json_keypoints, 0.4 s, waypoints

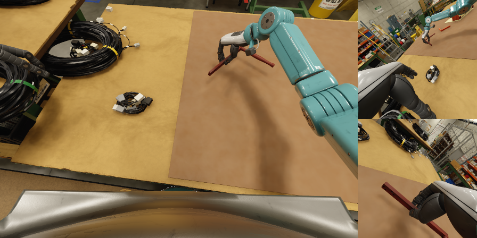R 670 -174 824, 1 1 -100, 72 70 1, 3, tips 16 35 124, 23 53 125, 5 54 125. L 370 360 1007, -8 -12 -99, -81 58 0, 96, tips 15 12 123, 21 -106 124, 4 -106 125. Base. Camera 157 1 1279, 46 1 -89, 2 -100 0
{"right": {"points": [669.4, -175.6, 944.4, 661.9, -182.0, 824.3, 678.4, -165.9, 824.6], "thumb": [15.6, 35.3, 123.7], "index": [23.3, 52.6, 125.1], "middle": [4.7, 54.1, 125.4]}, "left": {"points": [380.1, 374.3, 1125.9, 322.7, 394.0, 1007.3, 417.2, 326.8, 1007.1], "thumb": [15.2, 12.0, 123.1], "index": [21.2, -105.6, 124.2], "middle": [4.1, -106.2, 125.3]}, "base": [0.0, 0.0, 0.000]}

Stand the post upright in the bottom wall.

{"right": {"points": [640.2, -175.4, 1038.1, 637.4, -174.0, 917.7, 650.1, -158.6, 919.3], "thumb": [18.1, 58.8, 113.6], "index": [20.0, 38.3, 118.7], "middle": [5.1, 45.1, 120.2]}, "left": {"points": [379.2, 373.3, 1126.5, 323.0, 392.9, 1007.3, 417.8, 326.0, 1008.0], "thumb": [15.2, 7.0, 124.1], "index": [21.2, -100.6, 125.2], "middle": [4.1, -100.7, 125.3]}, "base": [0.1, -0.3, 0.001]}
